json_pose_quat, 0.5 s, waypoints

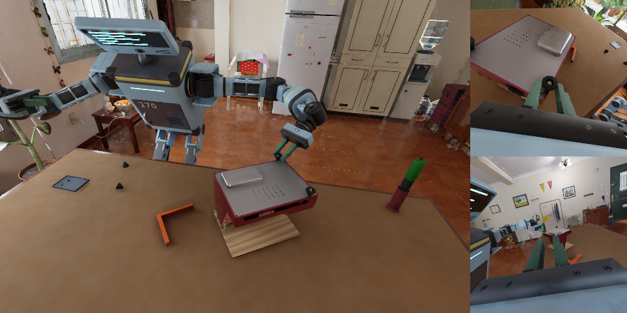R 552 -137 372, 0 99 10, 100 0 -1, 18. L 425 638 204, 62 -53 -58, -64 -77 0, 28. Base. Camera 1137 600 649, -82 -15 -55, -20 98 3
{"right": {"position": [0.552, -0.137, 0.372], "rotation": [0.528, -0.476, -0.472, -0.521], "gripper": 0.018}, "left": {"position": [0.425, 0.638, 0.204], "rotation": [0.158, 0.835, -0.303, 0.432], "gripper": 0.028}, "base": [0.000, 0.000, 0.000]}

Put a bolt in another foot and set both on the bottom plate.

{"right": {"position": [0.551, -0.138, 0.371]}, "left": {"position": [0.427, 0.638, 0.198], "rotation": [0.158, 0.835, -0.302, 0.431], "gripper": 0.000}}
